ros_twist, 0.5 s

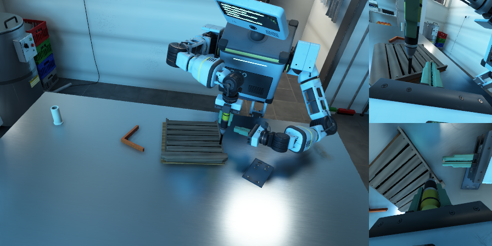R 500 -20 178, 0 0 -100, 0 100 0, 32. L 451 38 115, -20 -97 -15, -98 20 0, 2. Base. Camera 1493 109 937, -74 -24 -63, -36 93 7

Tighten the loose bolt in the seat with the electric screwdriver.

right_twist: {linear: {x: 0.001, y: 0.001, z: 0.074}, angular: {x: -0.01, y: 0.01, z: 0.07}}
right_gripper: {position: 0.015}
left_twist: {linear: {x: 0.000, y: 0.000, z: 0.000}, angular: {x: 0.00, y: 0.00, z: 0.00}}
left_gripper: {position: 0.003}
cmd_vel: {linear: {x: 0.000, y: 0.000}, angular: {z: 0.000}}
